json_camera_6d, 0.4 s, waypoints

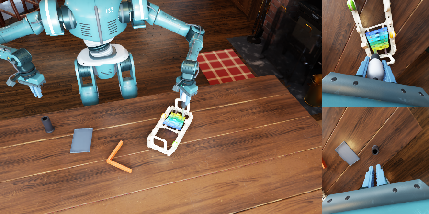R -574 -59 1188, -2 69 72, -95 -25 21, 8. L 121 -36 1291, -3 69 72, -57 -61 55, 34. Base. Camera 1074, 2 -69 -72
{"right": {"position": [-0.574, -0.059, 1.188], "rotation": [-0.320, 0.679, -0.660, -0.947, -0.246, 0.207], "gripper": 0.008}, "left": {"position": [0.121, -0.036, 1.291], "rotation": [-0.821, 0.396, -0.411, -0.570, -0.606, 0.554], "gripper": 0.034}, "base": [0.000, 0.000, 0.000]}

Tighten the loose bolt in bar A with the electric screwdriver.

{"right": {"position": [-0.574, -0.059, 1.188], "rotation": [-0.320, 0.679, -0.660, -0.947, -0.246, 0.207], "gripper": 0.009}, "left": {"position": [0.121, -0.036, 1.291], "rotation": [-0.626, 0.553, -0.551, -0.780, -0.465, 0.419], "gripper": 0.000}, "base": [0.000, 0.000, 0.000]}
